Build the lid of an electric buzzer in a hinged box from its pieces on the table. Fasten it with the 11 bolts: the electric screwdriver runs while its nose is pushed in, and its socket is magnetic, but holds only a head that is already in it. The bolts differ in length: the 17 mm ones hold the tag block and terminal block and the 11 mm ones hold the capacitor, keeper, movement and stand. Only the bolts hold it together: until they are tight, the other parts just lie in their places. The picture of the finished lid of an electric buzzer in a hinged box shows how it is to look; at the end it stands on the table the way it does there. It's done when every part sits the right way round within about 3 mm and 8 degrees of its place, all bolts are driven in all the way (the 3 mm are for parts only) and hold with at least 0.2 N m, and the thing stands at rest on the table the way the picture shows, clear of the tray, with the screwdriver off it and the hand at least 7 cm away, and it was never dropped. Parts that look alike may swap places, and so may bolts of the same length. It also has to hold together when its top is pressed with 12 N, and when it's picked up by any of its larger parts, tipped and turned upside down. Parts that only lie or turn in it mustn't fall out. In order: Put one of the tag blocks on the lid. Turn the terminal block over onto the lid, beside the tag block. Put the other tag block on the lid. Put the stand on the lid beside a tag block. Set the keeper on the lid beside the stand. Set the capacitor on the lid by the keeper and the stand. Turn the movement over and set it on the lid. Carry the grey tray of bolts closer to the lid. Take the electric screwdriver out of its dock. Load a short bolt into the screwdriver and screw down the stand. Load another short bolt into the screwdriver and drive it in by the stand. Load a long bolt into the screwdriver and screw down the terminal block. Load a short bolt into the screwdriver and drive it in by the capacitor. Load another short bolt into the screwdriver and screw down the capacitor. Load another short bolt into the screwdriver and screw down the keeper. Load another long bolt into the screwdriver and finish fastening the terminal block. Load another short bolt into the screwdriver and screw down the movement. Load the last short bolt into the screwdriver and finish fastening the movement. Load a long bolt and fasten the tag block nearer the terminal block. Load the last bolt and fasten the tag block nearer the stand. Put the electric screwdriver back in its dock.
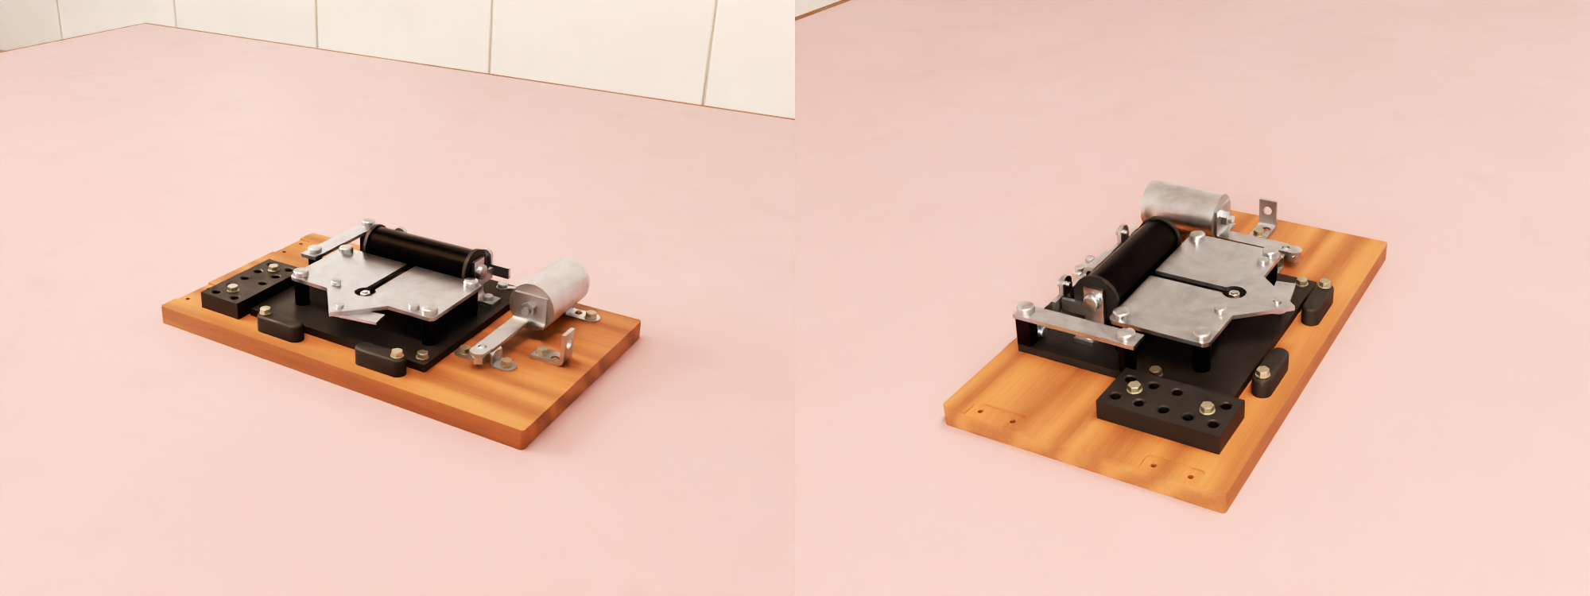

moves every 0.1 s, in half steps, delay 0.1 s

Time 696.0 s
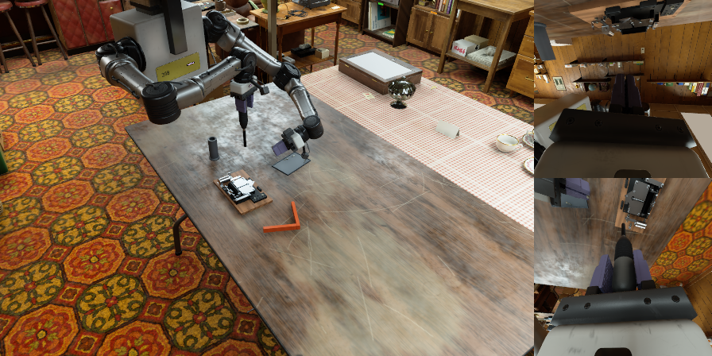C538 R474682589499600501444500417032e415645531 L498734595415538464529476407002e513698687

R551498510500558500500
R551500510500560500500
R551500510500560500500
R549498511500560500500e530490529
R549498511500558500500
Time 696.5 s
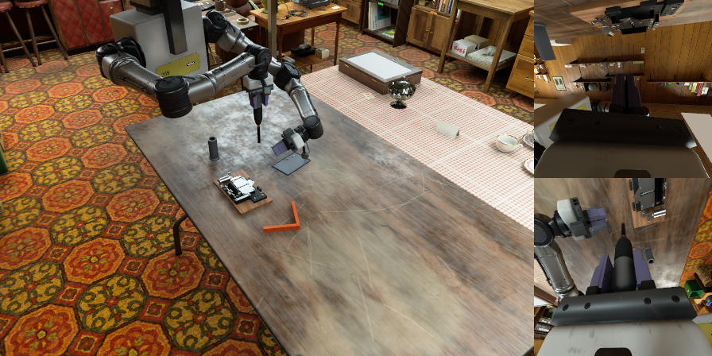C538 R487681592499600502409500458032e423644538 L498734595415538464529476407002e513698687

R546498509499554499500
R538506505500544500500
R528508504500532500500
R514514503500518500500
R506514503
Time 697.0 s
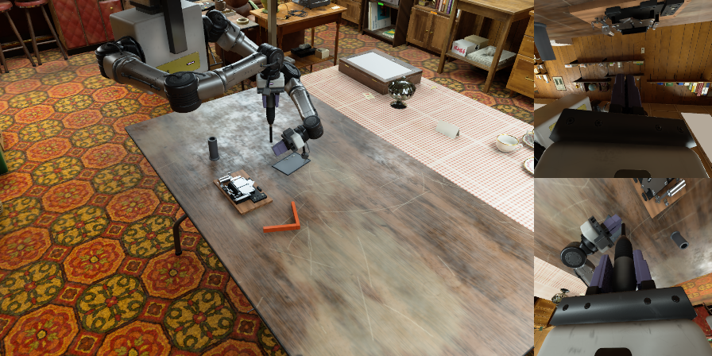C538 R497683594500600502400500496032e430643545 L498734595415538464529476407002e513697687

R500510500
hold
hold
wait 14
R503502497
R503506494
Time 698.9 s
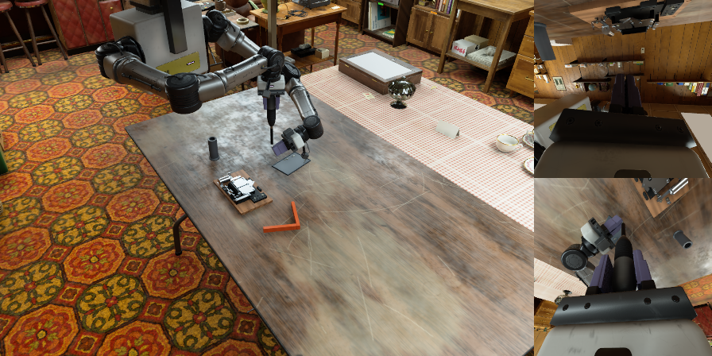C538 R497685594500600502400500497032e430645545 L498734595415538464529476407002e513697687

R502510496
R500508500
R500506503
R500504503
R500502500
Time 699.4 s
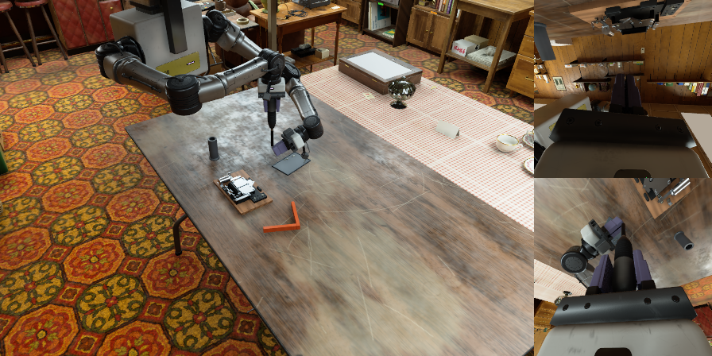C538 R497687593500600502400500497032e430646545 L498734595415538464529476407002e513697687

hold
L500498500
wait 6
R500500500
hold
R499500501
R498500504
